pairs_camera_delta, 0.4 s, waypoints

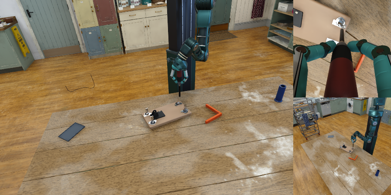R 213 -110 1286, 8 81 59, 96 -21 16, 24, tips 0 -21 152, 17 10 151, -18 10 152. Base. Camera 870, -11 -82 -56

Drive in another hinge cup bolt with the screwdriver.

position x=-25 y=+19 z=-5 rotation rx=+0.4 ry=+0.0 rz=+0.0 grip=-15 thumb thumb_x=+0 thumb_y=+21 thumb_z=-11 index index_x=-25 index_y=-17 index_z=-18 middle middle_x=+27 middle_y=-16 middle_z=-18 | base forward=+0 left=+0 turn_left=+0.0
